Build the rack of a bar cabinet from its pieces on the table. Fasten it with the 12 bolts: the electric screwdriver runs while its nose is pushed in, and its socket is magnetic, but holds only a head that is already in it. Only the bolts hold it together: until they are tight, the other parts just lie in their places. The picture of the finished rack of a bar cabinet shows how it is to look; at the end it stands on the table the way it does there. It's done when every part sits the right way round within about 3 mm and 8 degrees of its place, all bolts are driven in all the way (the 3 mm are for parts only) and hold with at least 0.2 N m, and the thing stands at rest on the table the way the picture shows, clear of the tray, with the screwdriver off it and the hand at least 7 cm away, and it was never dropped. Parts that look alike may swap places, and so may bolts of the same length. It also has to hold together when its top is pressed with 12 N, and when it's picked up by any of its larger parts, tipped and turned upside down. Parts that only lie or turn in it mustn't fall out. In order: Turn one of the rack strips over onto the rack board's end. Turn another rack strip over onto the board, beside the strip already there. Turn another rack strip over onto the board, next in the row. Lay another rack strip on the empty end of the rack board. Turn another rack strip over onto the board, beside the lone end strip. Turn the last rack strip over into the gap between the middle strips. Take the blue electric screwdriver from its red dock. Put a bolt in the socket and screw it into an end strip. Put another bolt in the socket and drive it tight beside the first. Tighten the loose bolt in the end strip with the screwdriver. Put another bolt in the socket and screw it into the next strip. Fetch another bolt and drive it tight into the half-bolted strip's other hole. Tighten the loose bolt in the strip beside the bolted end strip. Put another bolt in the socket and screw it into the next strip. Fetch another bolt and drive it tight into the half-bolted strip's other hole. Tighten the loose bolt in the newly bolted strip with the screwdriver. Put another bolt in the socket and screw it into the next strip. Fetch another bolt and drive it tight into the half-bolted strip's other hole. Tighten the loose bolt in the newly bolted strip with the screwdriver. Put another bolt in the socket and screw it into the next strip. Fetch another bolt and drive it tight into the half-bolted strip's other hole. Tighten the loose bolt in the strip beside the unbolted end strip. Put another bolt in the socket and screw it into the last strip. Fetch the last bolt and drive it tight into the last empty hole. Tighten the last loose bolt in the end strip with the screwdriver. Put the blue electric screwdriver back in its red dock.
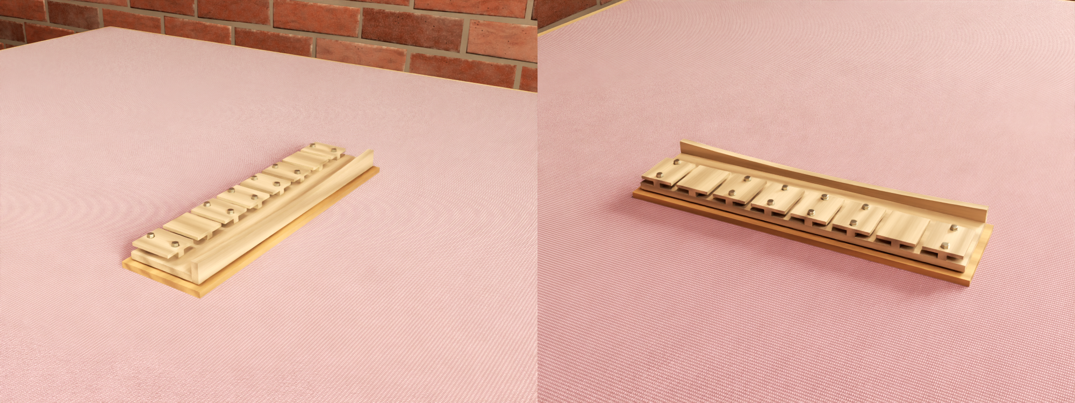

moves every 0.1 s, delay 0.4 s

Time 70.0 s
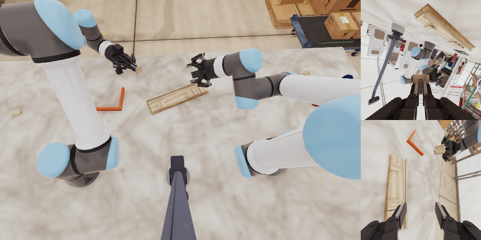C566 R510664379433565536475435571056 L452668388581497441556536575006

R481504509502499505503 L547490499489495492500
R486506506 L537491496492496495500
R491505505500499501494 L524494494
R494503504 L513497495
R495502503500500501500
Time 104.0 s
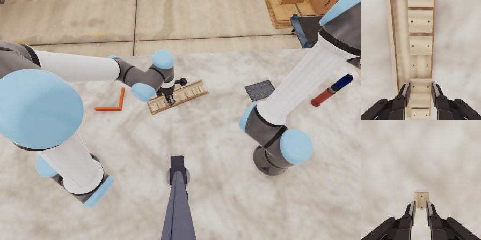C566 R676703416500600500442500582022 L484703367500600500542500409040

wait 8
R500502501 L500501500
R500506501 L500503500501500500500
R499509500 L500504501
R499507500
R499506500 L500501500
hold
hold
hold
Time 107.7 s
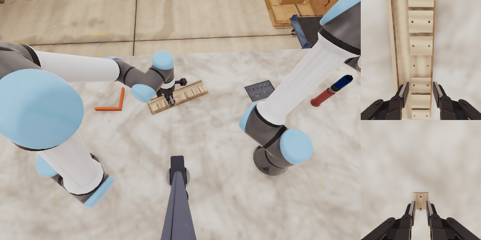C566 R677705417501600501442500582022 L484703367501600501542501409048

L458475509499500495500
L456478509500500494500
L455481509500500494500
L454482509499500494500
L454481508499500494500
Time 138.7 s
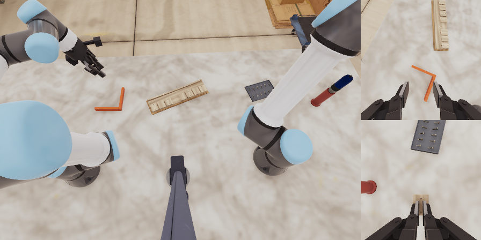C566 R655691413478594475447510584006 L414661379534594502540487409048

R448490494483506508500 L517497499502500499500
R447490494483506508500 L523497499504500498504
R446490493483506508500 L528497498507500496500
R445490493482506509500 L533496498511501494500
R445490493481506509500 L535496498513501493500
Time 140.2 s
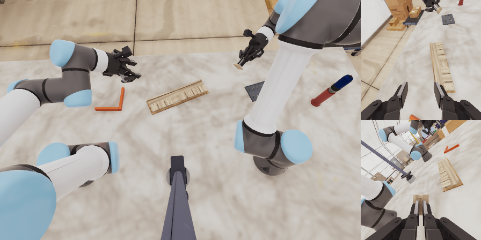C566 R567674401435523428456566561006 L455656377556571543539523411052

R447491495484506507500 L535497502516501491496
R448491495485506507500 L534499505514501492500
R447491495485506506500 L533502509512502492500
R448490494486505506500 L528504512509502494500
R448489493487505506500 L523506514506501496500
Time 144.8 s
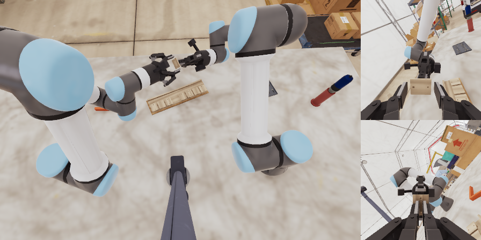C566 R497659389423462449445580524006 L493657385570529565546552428053

hold
hold
R502501501 L499499500
R506503503 L497499499
R514505505500499498500 L495500496499500500500
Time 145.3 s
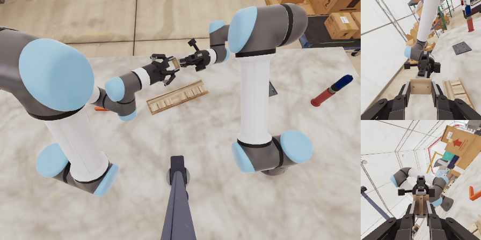C566 R497659389423462449445580524020 L493657385570529565546552428040

R525506506501498495504 L491501492498500501500
R536505504504496491500 L491506490495499504500
R544505499506493487500 L495515490490498509500
R549504496508491483504 L499521491486497512500
R553502495509490479500 L501523492484496513500
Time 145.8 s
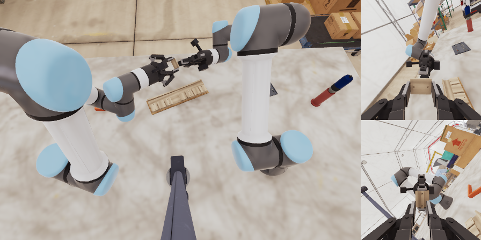C566 R502661390423464448446581523021 L491657384570529565546551427040

R553501493510490477503 L502522493484496514500
R551501491510489476500 L501520493484496515500
R551500490511487475504 L501520493484496514500
R552501491511487474500 L502519493484496514500
R555501492512487473504 L503519493484497514500
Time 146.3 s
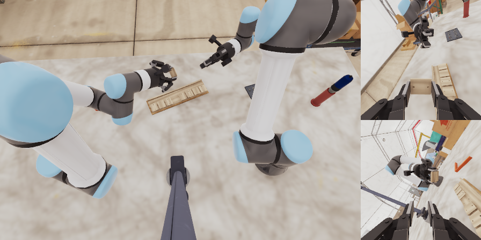C566 R529663390425493435468591528032 L490667379560554559541542419040

R555502492512486473500 L503518493484497514500
R555501492511485472504 L502518493484496514500
R552501494511485472500 L502518494484496513500
R552501495512486472504 L502520494484497513500
R553500495512486472500 L501521494484497513500
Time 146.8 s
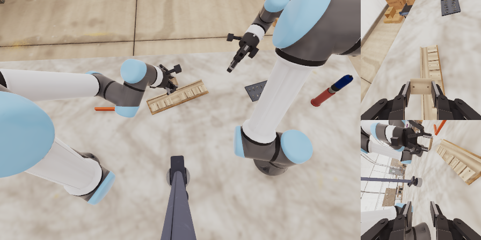C566 R558664385447538424503590543038 L491678375539583541538526411040

R554500495511485472503 L501522495485497513500
R555501494511485472500 L501523496486497512500
R557501494511486472504 L501523497488497510500
R556500494511486472500 L502520498493498505500
R555500494511486473504 L502516499497499502500
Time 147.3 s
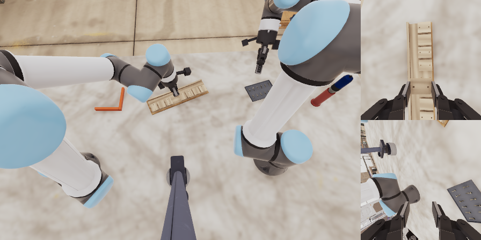C566 R587664382494569428532570564048 L492689372514598515539509408040

R555500495511486474500 L501512499
R556500496510487475504 L500509500
R555499495509488477500 L499506500
R554498494509488478504 L499504500
R552499494508489480500
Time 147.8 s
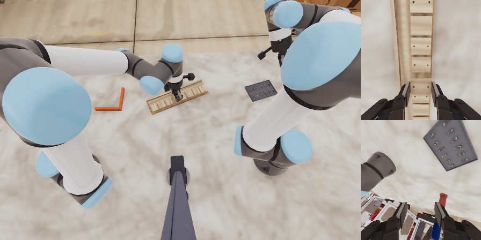C566 R618665379545572447541536584055 L493700371501600500542500409040

R547501493506491483500 L500501500
R542504492504493487500
R534506492503495490500
R523506494
R512505496
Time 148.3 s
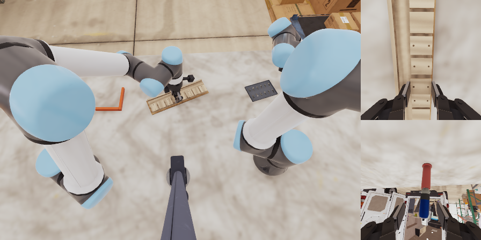C566 R648665376577555469533507594062 L493702371502600500542500409040

hold
R501501500
hold
hold
hold
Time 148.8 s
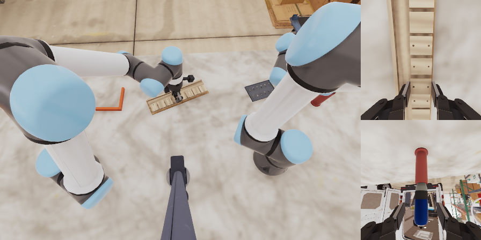C566 R662668373584548475528500596062 L493702371501600500542500409040

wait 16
R501500500
R504502499 L500503500
R508505497 L500505499
R515509495
R521511494 L500501500
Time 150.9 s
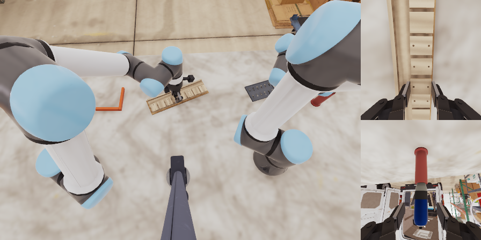C566 R662668373585547475528500596062 L493702371501600500542500409040

R523512493
R522511493
R517509496 L501500500
R511507497
R506503498
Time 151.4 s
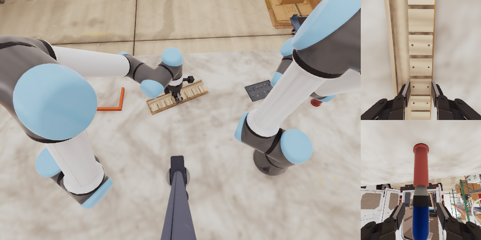C566 R670672371584548475528500596062 L493704371501600500542500409040

R502501499
R501501500
hold
hold
hold
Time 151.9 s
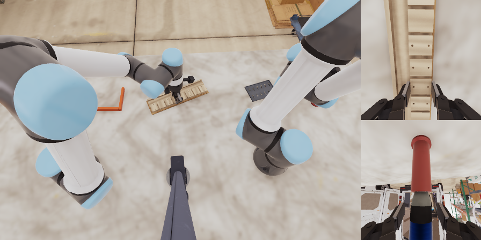C566 R677676369585547475528500596062 L493704371501600500542500409040

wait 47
R500500500500500500460 L500500500500500500515
R500500500500500500460 L500500500500500500508
R500500500500500500460
R500500500500500500490
R500500500500500500490
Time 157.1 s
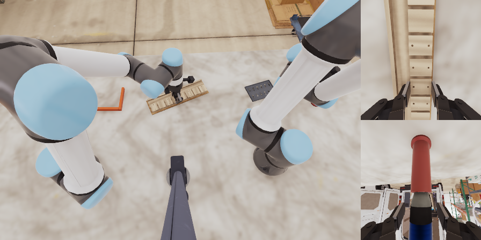C566 R677676369585547475528500596062 L493704371501600500542500409040

R500496500500500500490
R500491499
R499480499
R499467499
R499455500
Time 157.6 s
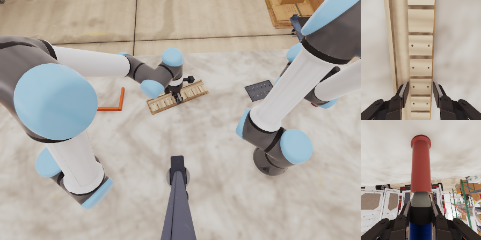C566 R677676369585547475528500596036 L493704371501600500542500409048

R500446500
R500443501500498500500
R498443502500495500500
R486452503500489500500 L500498500
R470461503500483500500 L500495500
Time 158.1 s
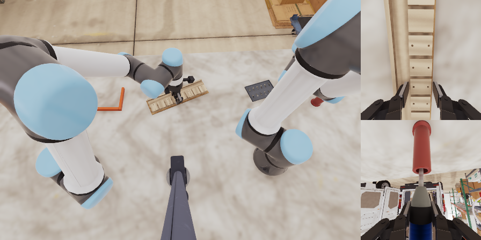C566 R677665369585547475528500596036 L493704371501600500542500409048

R456478504500480500500 L500490500
R450495506500479500500 L500486500500501500504
R447502508500477500500 L499480500500502500500
R448504509500476500500 L499474500500502500500
R445503510500474501500 L500468500500504500500
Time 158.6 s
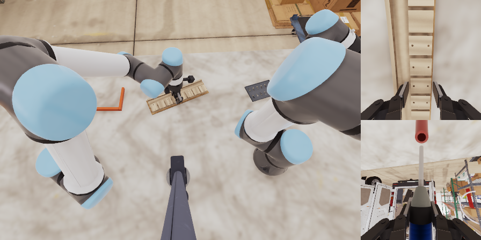C566 R670635370588547489512501599036 L493703371501600501542500409048

R442501511500472501500 L500465500500506500500
R442502510500471501500 L500464500500506501500
R443503509500471501500 L500463501499506501500
R443504510499470501500 L499463502499507500504
R445504510499469501500 L499465502500508500503
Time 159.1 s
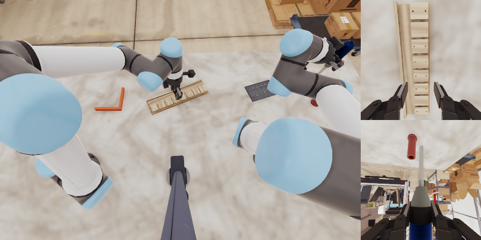C566 R641634374584546528468501595036 L493691371502600501538500408052

R443503509500468501500 L500464501500508501500
R442503508500468501500 L500464500499508501500
R442504507500467501500 L501463500499509500500
R442504507500467501500 L501461501500509500500
R442504507500467501500 L501463502500509501500
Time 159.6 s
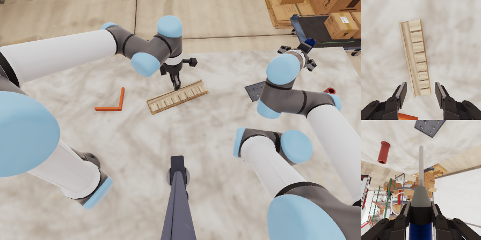C566 R610636379558547567423502564036 L492670371502600501526501403055

R442503508500467501500 L501465502499509501504
R441502507500467501500 L500466502499509501500
R442501506499468501500 L499466501500509500500
R443501506499469501500 L500466501500509500500
R442503506500470501500 L501466501499509501500
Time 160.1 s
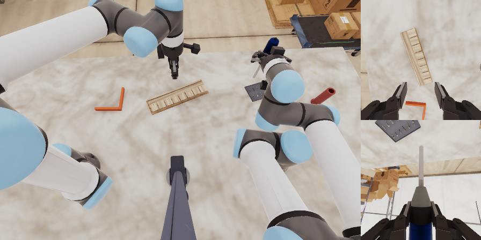C566 R579638382511547587401502511036 L493650372501600501509501400055

R442504506500471501500 L501465501499509501500
R443503507500472501500 L500464501500508500504
R444503507500474501500 L501465502500508500500
R443505506500474501500 L501466504499508500500
R443507506500476501500 L501468509499508501500
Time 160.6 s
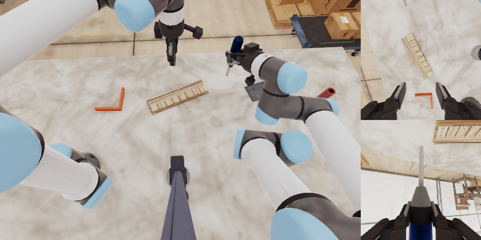C566 R550639384466549580409502460036 L493632372501600501493501400059

R444506505499478501500 L502471516500507501503
R447504505499480501500 L503481524500507500500
R454502505500484501500 L504494531499507500500
R466502505500489502500 L503511529499506500500
R478501504 L502525521500505500500
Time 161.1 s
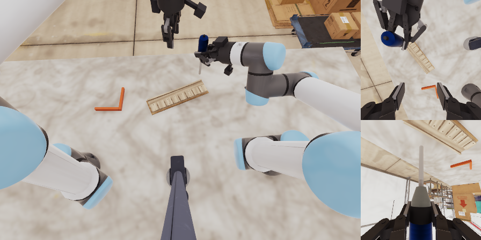C566 R516641388430549552442503419036 L493611374500600500476500403063

R489500502 L501533513
R497500501500500500500 L500537507
L500535503500500500500
L500530501
L501522500
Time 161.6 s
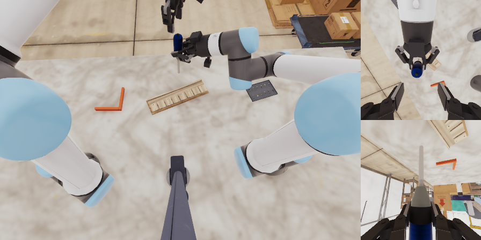C566 R494642390419548532464502407036 L495611387500600500464500407066

L501515500
L500510500
L500506499
L500505499
L500504500
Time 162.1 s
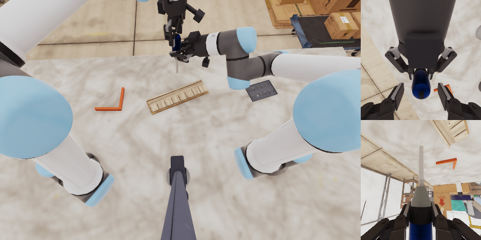C566 R493642390419548532464502407036 L495627389500600499464499407066

hold
hold
hold
hold
hold
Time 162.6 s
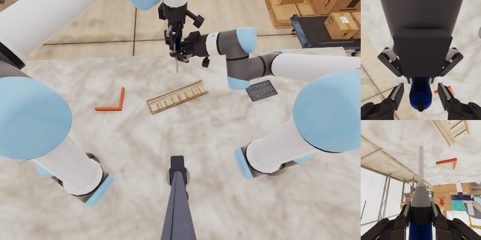C566 R493642390419548532464502407036 L495631389500600500464500407066

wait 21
L499500500500500500460
L499500500500500500460
L500500500500500500460
L501501500500500500490
R499499501500500500519 L500501500500500500490
R499499500 L500501500500500500490
hold
hold
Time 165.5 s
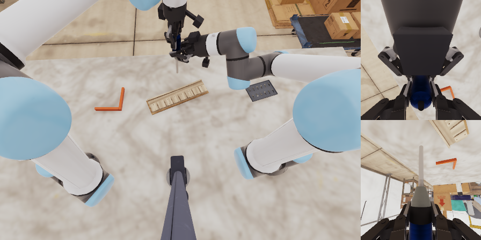C566 R493642390419548532464501407036 L495631389500600500464500407036

R500501500500500500511 L500498500
hold
hold
R503498499
R506496498
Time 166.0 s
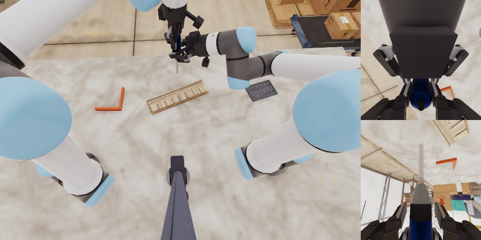C566 R493642390419548532464501407055 L495632389500600500464500407036

R511493496
R516490494
R516490494
R513493495500500499503
R518495494499501498503
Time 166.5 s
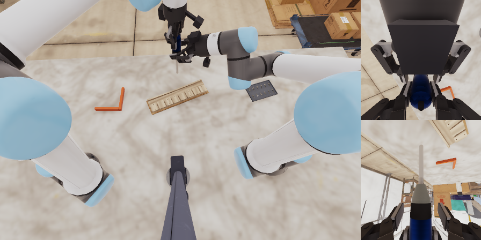C566 R494642389419548532464501407066 L495632389500600500464500407036

R528497493497502497488
R538504493495504495500
R545514493492507493484
R547522494491509491500
R546527495490509489494
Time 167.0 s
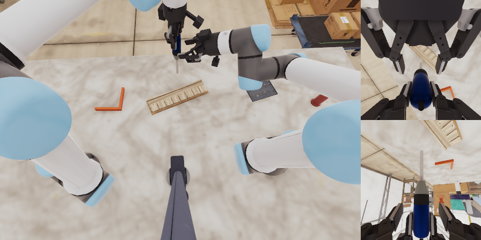C566 R503637386419549533463502407069 L495632389500600500464500407036

R545529497489510488500
R545529499488511487493
R546529499487511487500
R546529499487511487494
R546529499487512486500
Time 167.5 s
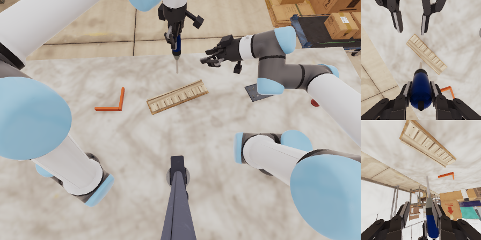C566 R527645383430563535452495413047 L495632389500600500464500407036

R546529499487512486493
R544528499487512486500
R545529500487512486494
R545530500488512487500
R545531501488511487493
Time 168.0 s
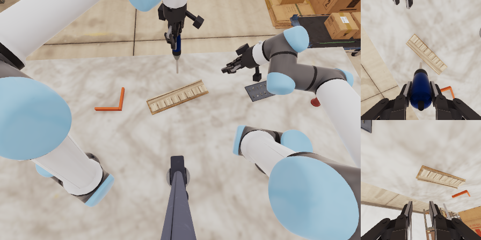C566 R552661383453583530433489427034 L495632389500600500464500407036

R545531501488510487500
R543531500490510488494
R541533499491510489500
R538536498491509490500
R529537499493506492500
